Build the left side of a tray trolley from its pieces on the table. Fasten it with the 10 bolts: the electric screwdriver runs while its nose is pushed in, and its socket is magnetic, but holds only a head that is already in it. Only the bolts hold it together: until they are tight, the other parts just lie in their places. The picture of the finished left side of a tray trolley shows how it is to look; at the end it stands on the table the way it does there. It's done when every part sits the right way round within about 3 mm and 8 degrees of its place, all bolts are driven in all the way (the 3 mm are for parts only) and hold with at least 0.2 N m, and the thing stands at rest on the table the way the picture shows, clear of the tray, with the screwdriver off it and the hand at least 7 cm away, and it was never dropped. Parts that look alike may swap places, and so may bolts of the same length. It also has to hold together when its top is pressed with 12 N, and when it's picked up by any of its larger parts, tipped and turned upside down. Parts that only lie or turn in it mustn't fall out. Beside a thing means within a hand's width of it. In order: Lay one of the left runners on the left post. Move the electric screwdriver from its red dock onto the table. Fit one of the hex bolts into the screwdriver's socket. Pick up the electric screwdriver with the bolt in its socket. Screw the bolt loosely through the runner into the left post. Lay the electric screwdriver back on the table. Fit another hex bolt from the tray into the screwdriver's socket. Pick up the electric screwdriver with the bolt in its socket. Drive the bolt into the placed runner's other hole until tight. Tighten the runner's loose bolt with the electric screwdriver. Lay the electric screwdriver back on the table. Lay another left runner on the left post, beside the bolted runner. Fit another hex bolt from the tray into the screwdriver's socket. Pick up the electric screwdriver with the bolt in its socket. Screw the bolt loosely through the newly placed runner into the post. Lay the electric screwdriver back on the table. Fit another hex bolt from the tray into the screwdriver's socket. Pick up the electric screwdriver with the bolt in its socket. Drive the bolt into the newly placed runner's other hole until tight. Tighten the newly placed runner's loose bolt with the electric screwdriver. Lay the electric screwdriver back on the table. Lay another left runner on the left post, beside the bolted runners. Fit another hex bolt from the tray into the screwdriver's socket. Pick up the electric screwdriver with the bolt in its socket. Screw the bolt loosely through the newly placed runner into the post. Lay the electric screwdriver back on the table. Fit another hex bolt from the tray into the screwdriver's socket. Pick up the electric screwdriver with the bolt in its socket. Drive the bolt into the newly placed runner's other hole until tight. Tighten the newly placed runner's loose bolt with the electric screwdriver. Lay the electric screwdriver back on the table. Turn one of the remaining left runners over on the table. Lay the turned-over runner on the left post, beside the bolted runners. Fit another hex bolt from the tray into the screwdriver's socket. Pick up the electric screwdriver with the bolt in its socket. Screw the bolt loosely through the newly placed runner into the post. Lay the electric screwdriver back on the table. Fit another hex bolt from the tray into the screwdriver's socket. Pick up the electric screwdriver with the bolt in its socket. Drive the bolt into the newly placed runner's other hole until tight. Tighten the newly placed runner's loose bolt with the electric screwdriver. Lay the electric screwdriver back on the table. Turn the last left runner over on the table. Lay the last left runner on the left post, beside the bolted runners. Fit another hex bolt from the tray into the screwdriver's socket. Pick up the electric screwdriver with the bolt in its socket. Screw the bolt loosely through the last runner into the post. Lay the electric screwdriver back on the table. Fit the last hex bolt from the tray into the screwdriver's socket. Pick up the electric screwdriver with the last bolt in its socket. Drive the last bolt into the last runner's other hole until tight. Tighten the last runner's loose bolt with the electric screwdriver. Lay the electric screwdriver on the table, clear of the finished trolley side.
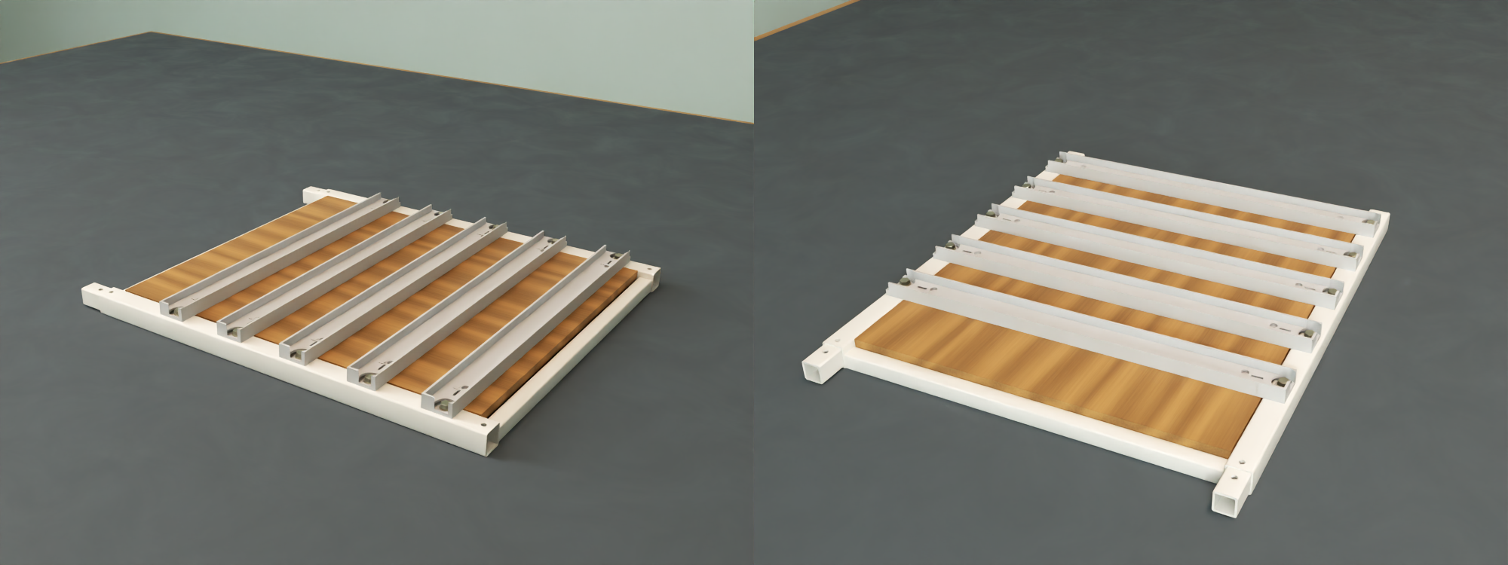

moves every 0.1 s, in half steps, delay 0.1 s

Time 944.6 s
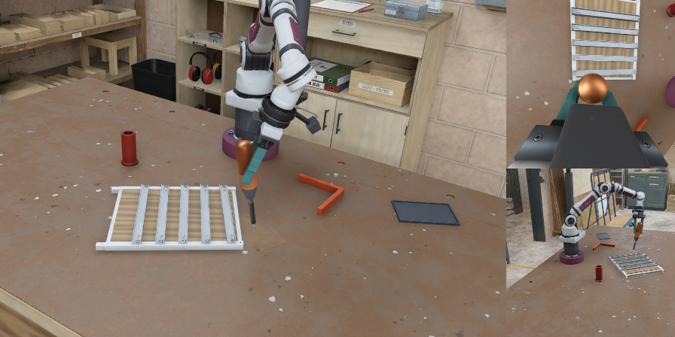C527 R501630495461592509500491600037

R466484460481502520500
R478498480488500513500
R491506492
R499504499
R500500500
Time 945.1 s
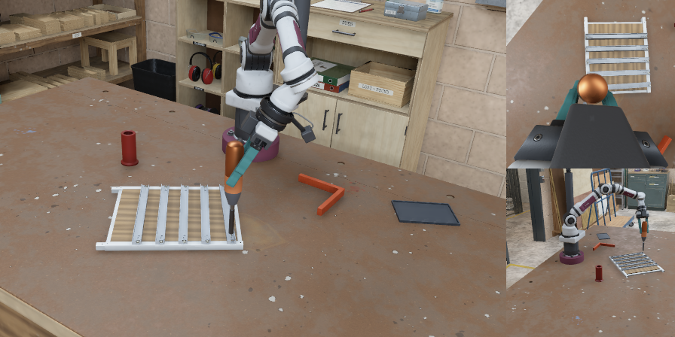C527 R496629489453588501501500600037

hold
hold
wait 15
R500500500
R503502500
R506506500
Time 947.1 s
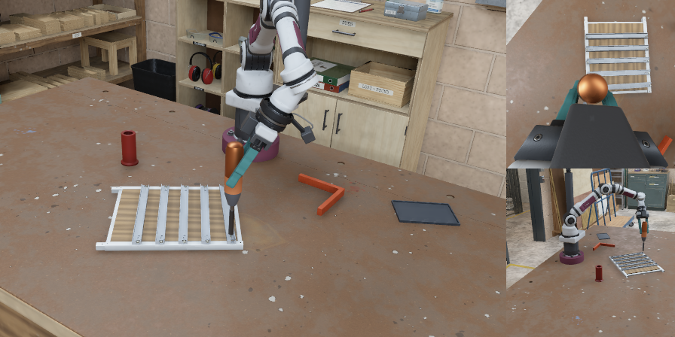C527 R496629489453588501501500600037

R507506498
R506508500
R503506500
R500504500
hold
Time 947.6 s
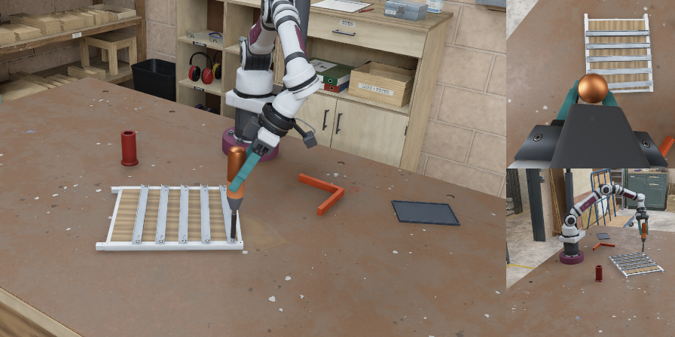C527 R497632489453588500501500600037

R500500500
R501500501
R501500501
R500500500
R500500500
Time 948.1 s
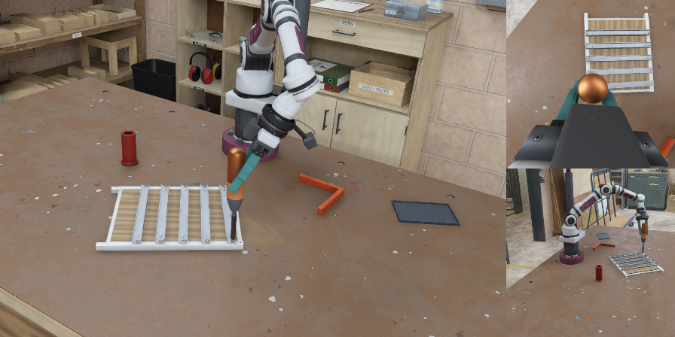C527 R497632489453588500501500600037

R500500500
R500500500
hold
R500498500
hold
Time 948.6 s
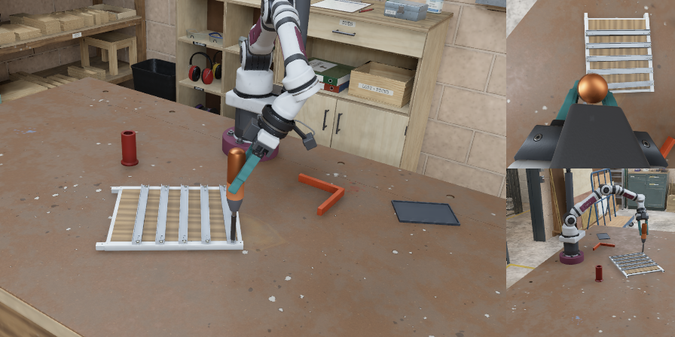C527 R497632489453588501501500600037

hold
hold
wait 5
R500500500
hold
R501502499
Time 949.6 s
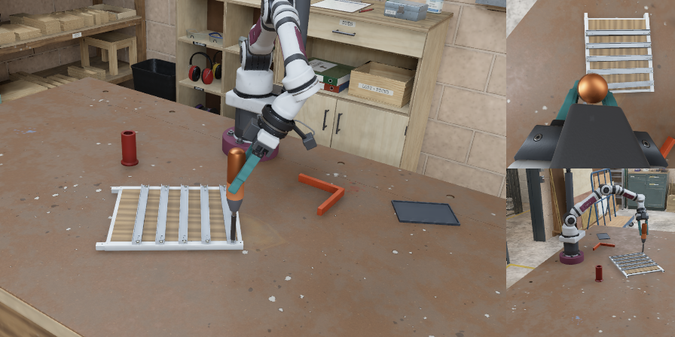C527 R497632489453588501501500600037

hold
R503502500
hold
R503502503
hold
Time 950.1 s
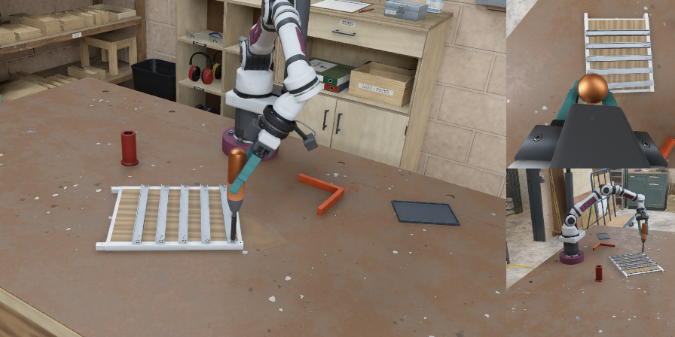C527 R497633489452588501501500600037

R502500504
R500500503
R497502503
R496502502
R496500499
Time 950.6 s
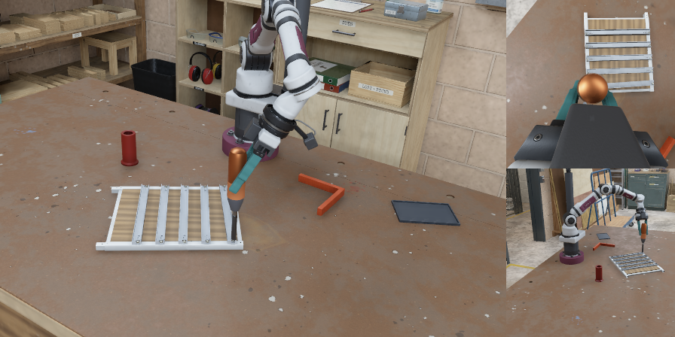C527 R497633490453588500501501600037

hold
R497502497
R498502496
hold
R501500496
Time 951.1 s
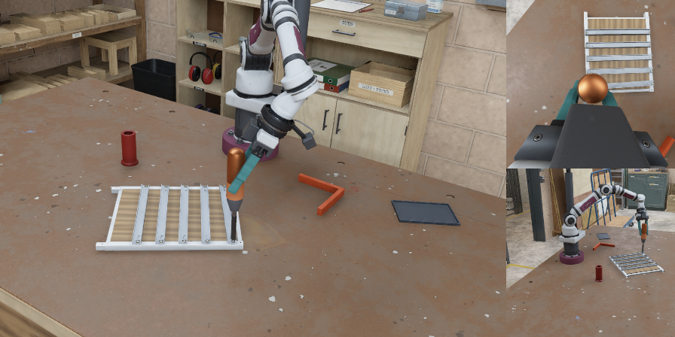C527 R497633489453588501501499600037

R503500497
R504502498
R503502500
R503500503
R501500501
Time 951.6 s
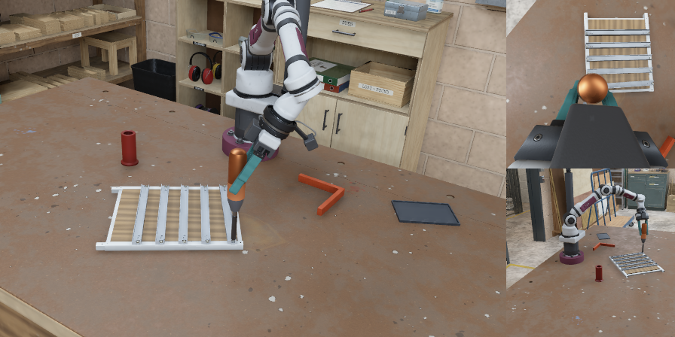C527 R497633489452588501501500600037

R500502500
R496502499
hold
R496500499
R494500500
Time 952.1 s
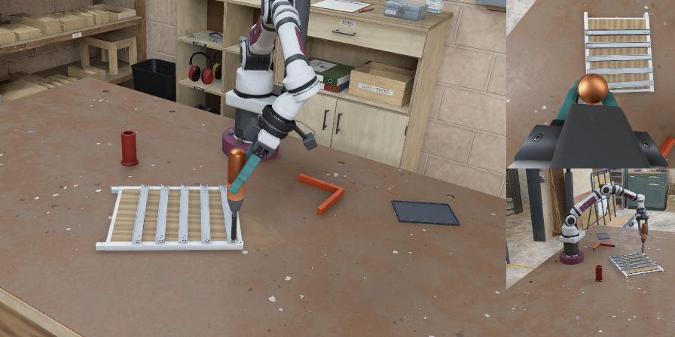C527 R497633489453588501501500600037

R493502499
hold
R500498500500500500500
R503498500500500500500
hold
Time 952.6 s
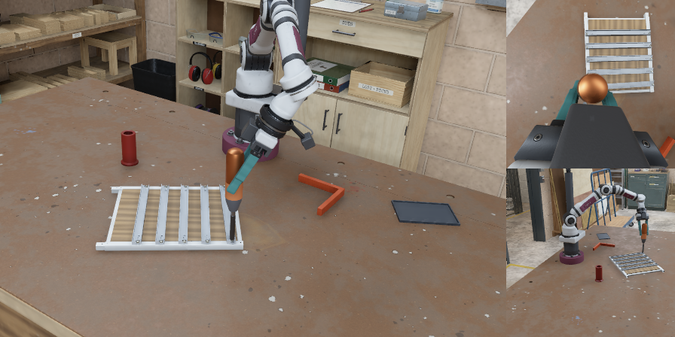C527 R496632489454589501501500600037

hold
hold
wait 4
R500500500499500501500
R500496500
R500492500500500503500
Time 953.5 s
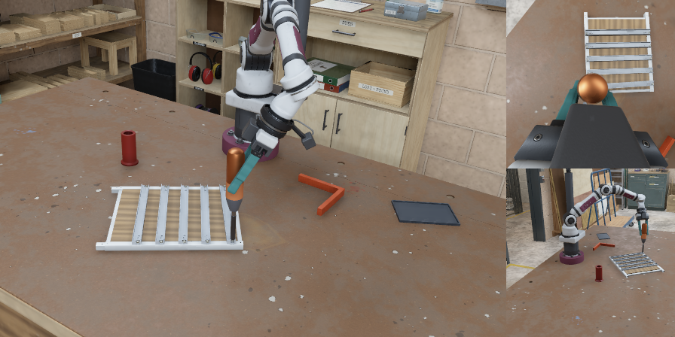C527 R496632489453588501501500600037

R501488499
R501486499
R500486500
R500490500
R500494500
